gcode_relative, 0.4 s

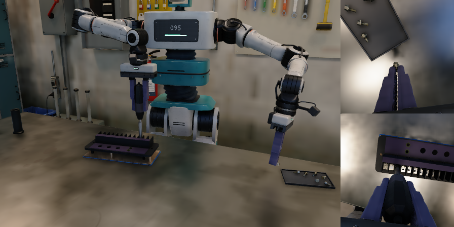R 448 -63 187, 0 0 -100, 1 -100 0, 33. L 504 432 53, 10 -12 -99, 95 -29 13, 4. Base. Camera 1460 332 495, -92 -25 -29, -26 96 0

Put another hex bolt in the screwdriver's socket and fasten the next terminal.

T1 G91 G1 X-0.2 Y0.1 Z-0.4 A0.0 B0.0 C0.0 S0.0
T2 G91 G1 X-14.4 Y-75.4 Z9.9 A-1.2 B-10.8 C-26.3 S0.2
